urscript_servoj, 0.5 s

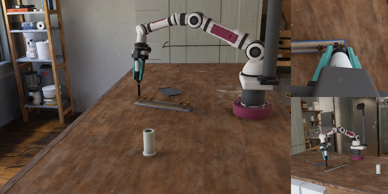R joints 15 58 47 -10 86 -110, 557 -81 142, 10 24 -97, 91 -41 0, 30. Camera 206 1356 516, 20 -93 -31, -98 -20 -4
servoj([0.2547, 1.0175, 0.8213, -0.1718, 1.5070, -1.9201])
rq_move(159)

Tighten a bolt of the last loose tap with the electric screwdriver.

servoj([0.2560, 1.0163, 0.8367, -0.1656, 1.4905, -1.9186])
rq_move(255)
